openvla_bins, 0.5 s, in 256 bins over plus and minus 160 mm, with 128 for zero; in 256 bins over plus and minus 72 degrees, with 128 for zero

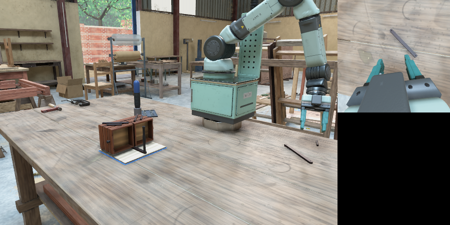R 546 56 935, -22 95 -22, -90 -11 43, 59. Camera 389, -1 -97 -26

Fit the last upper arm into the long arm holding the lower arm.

158 145 162 123 128 131 161
